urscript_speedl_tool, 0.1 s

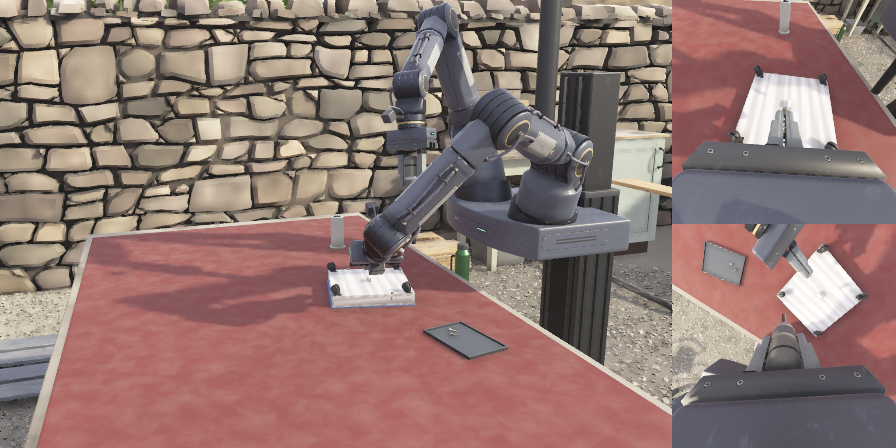R 176 257 1482, 1 98 -20, -80 13 59, 36. L 69 438 1407, -11 53 84, 99 1 12, 2. Base. Camera 531, 0 24 97, 100 2 0

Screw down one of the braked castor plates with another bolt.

speedl(in_tool([0.114, 0.190, -0.044, 0.20, 0.27, -0.46]), a=5) # right
rq_move(255) # right
speedl(in_tool([0.006, 0.004, -0.007, 0.00, 0.00, 0.00]), a=5) # left
rq_move(255) # left
set_base([0.000, 0.000, 0.00])
